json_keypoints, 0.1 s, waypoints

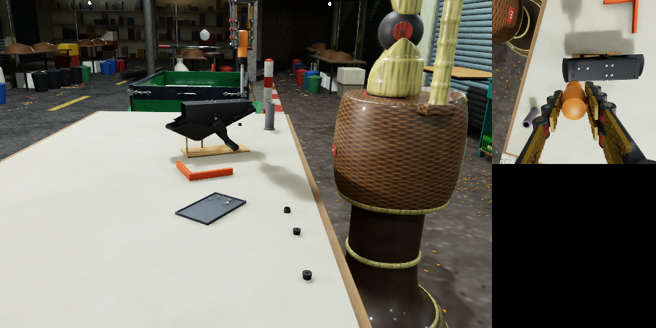R 513 -100 368, -1 0 -100, 91 41 0, 36. Base. Camera 460 1291 400, 2 -95 -31, -100 -3 1
{"arm": {"points": [513.6, -100.2, 488.3, 487.3, -111.2, 368.4, 538.5, -88.5, 368.2]}, "base": [0.0, 0.0, 0.000]}

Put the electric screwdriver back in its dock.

{"arm": {"points": [503.7, -126.6, 496.4, 484.2, -134.7, 376.6, 520.7, -118.5, 376.2]}, "base": [0.0, -0.4, 0.000]}
